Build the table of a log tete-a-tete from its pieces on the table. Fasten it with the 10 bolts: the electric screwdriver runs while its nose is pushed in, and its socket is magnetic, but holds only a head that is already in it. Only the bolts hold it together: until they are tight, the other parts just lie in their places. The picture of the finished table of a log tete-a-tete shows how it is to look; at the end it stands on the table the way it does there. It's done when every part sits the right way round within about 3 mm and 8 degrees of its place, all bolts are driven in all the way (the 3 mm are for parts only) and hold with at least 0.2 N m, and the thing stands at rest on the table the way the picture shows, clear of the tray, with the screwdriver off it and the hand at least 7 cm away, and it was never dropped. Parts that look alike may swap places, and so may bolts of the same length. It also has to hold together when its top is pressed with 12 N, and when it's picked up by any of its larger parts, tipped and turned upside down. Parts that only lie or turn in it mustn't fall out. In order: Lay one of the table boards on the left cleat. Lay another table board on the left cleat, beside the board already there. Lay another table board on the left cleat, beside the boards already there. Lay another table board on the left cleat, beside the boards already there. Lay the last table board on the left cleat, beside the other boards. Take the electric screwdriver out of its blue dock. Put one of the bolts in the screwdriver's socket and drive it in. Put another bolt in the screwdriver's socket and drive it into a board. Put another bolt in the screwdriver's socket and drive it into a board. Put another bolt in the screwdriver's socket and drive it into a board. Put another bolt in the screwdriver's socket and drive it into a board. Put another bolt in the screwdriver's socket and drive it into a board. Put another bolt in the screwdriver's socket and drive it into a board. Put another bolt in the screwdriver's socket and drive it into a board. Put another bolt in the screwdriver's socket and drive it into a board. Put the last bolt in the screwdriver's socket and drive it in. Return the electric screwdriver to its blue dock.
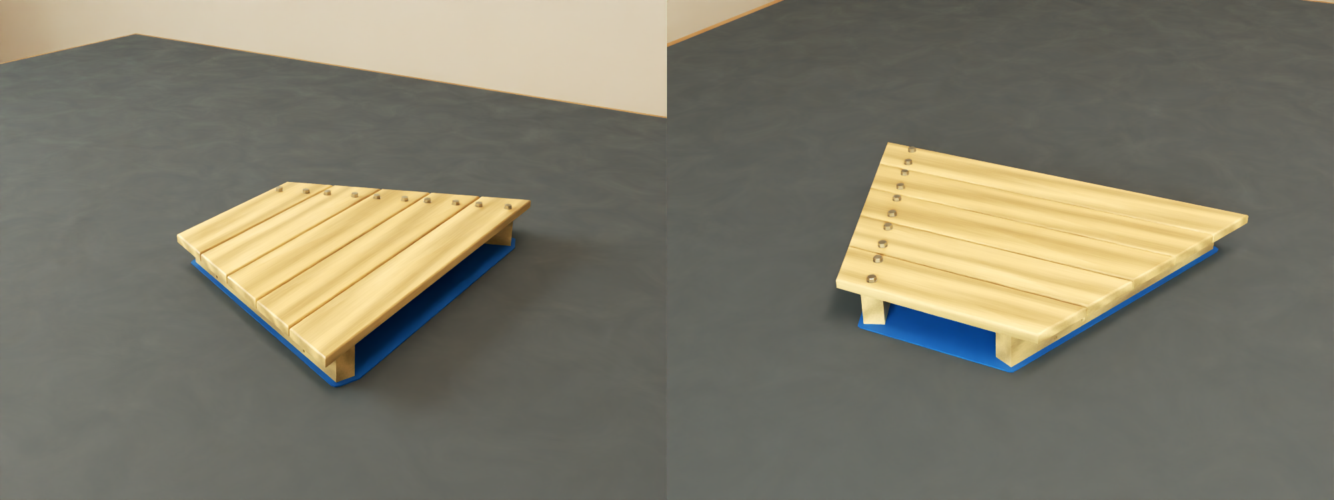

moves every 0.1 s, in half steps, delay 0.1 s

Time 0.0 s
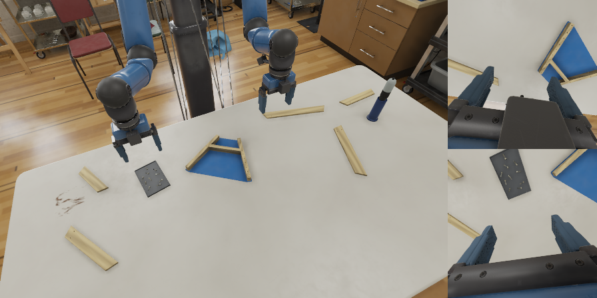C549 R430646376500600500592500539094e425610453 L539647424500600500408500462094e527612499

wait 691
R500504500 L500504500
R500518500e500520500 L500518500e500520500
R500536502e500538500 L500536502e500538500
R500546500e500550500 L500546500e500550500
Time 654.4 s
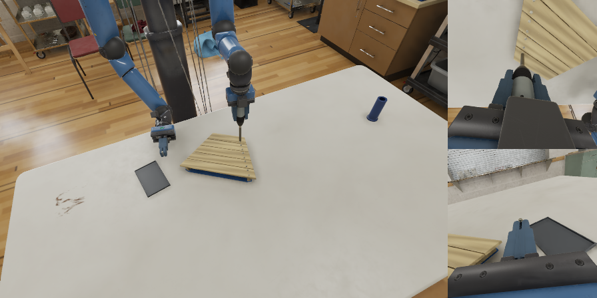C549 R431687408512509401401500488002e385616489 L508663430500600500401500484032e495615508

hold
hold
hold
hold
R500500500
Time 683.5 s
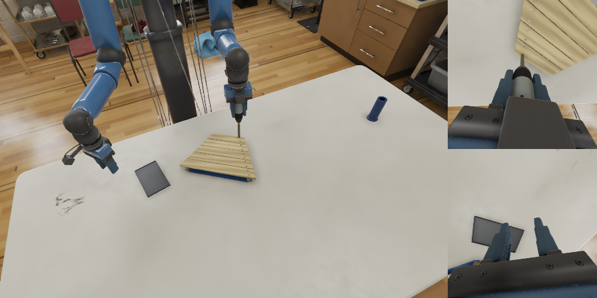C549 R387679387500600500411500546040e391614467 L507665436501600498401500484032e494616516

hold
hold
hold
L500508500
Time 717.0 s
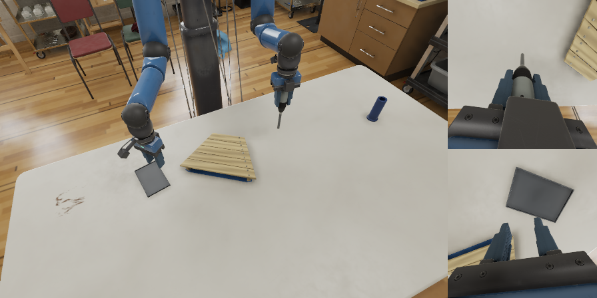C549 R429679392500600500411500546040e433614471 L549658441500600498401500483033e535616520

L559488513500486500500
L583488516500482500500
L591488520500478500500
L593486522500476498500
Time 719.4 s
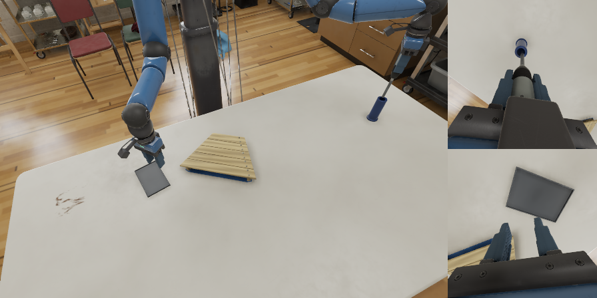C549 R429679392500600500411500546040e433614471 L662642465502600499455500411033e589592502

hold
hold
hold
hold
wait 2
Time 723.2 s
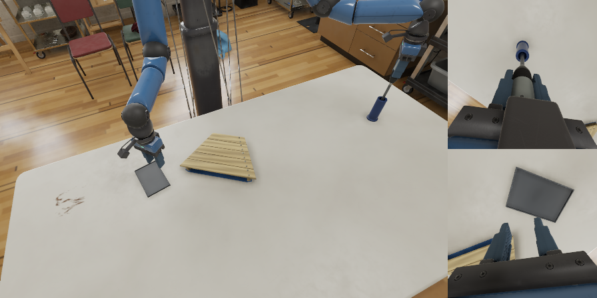C549 R429679392500600500411500546040e433614471 L663649466502600499455500411033e590591502

L498552502
L500554502
L500548500
L498542498
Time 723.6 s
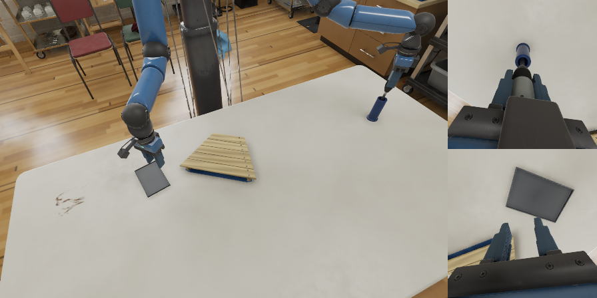C549 R429679392500600500411500546040e433614471 L663661466502600499455500411033e590591502

L498534498
L500526498
L500518500
L500510500
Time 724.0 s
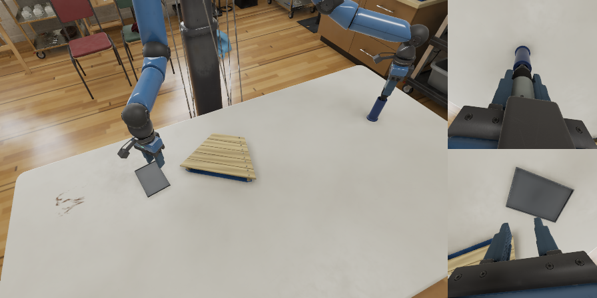C549 R429679392500600500411500546040e433614471 L663670466502600499455500411033e592588500

L500504502
L500502500
hold
hold
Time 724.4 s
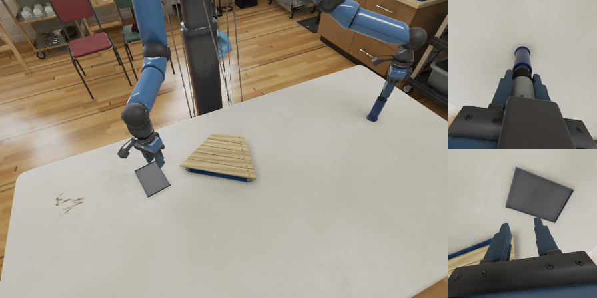C549 R429679392500600500411500546040e433614471 L662672466502600499455500411033e593587500

hold
hold
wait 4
L502502500500500500537
hold
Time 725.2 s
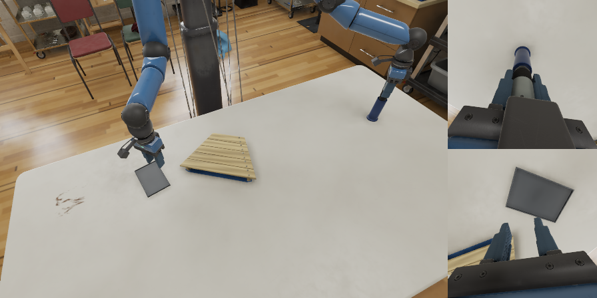C549 R429679392500600500411500546040e433614471 L662672466502600499455500411033e593587500

hold
hold
hold
hold
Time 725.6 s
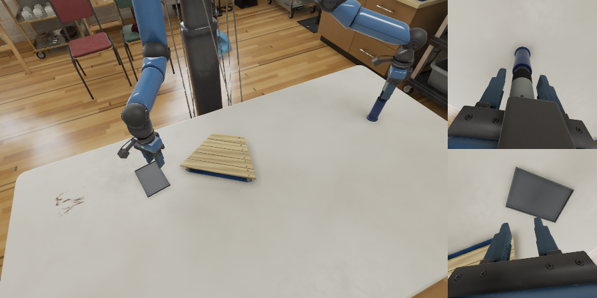C549 R429679392500600500411500546040e433614471 L663672466502600499455500411062e594586500

hold
hold
L498498500
L498490500
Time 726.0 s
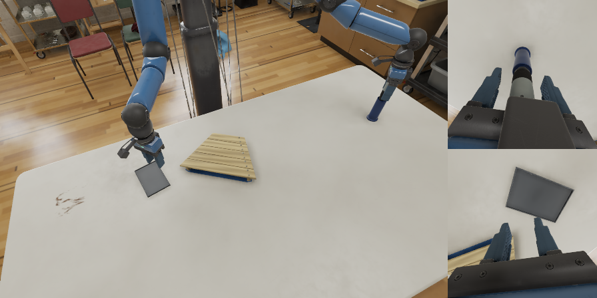C549 R429679392500600500411500546040e433614471 L663672466502600499455500411070e594587500

L498482500
L500468500
L500454500
L498440500
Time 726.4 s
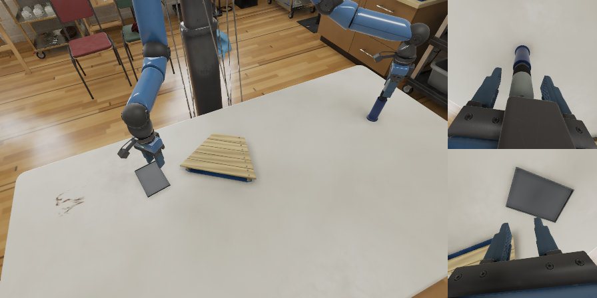C549 R429679392500600500411500546040e433614471 L663667466502600499455500411070e592589501

L498432500
L498436502
L500448502
L502462502
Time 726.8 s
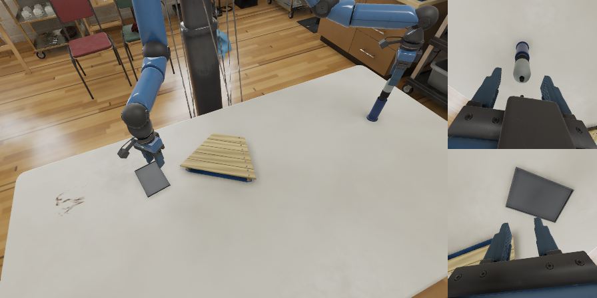C549 R429679392500600500411500546040e433614471 L662653466502600499455500411070e589592502

L502476500
L502488500
L500496500
hold
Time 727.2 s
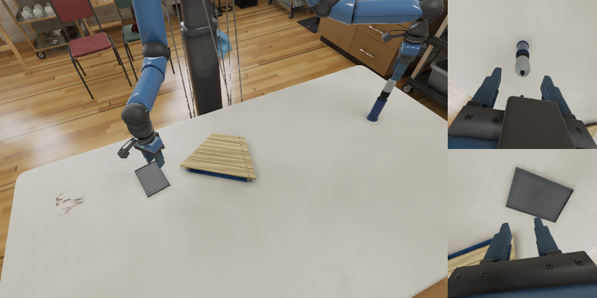C549 R429679392500600500411500546040e433614471 L662648466502600499455500411070e589591502

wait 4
R500494500
R500486502
R500476502
R498470500
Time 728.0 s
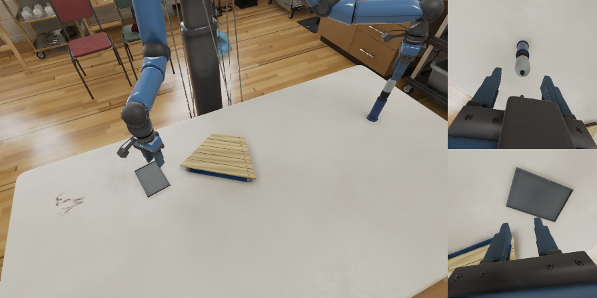C549 R429678392500600500411500546040e433614472 L662648466502600499455500411070e589591502

R498468500
R500472500
R500482502
hold
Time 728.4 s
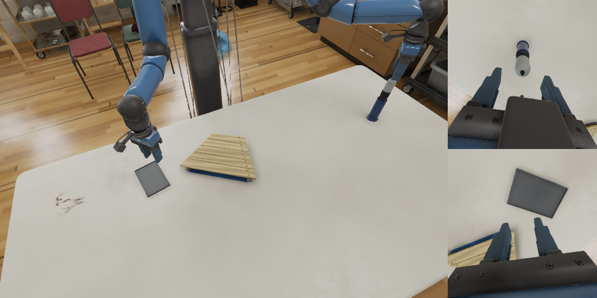C549 R429671392500600500411500546040e433614472 L662648466502600499455500411070e589591502

R500498500
hold
hold
hold
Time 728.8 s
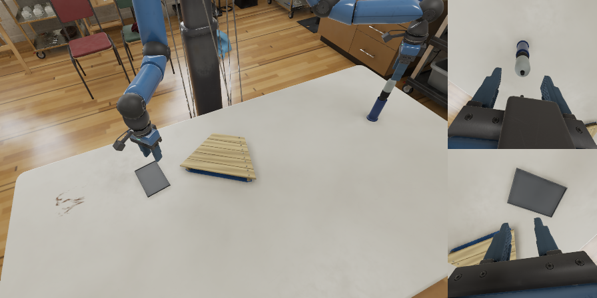C549 R429670392500600500411500546040e433614472 L662648466502600499455500411070e589591502

hold
hold
hold
hold
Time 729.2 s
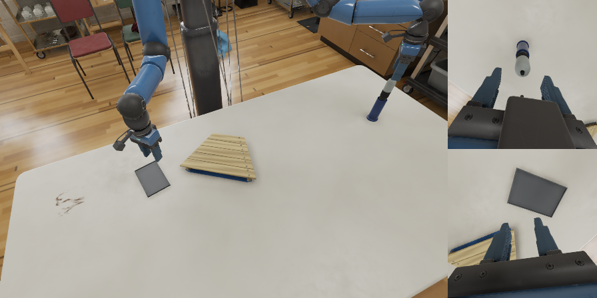C549 R429670392500600500411500546040e433614472 L662648466502600499455500411070e589591502

done
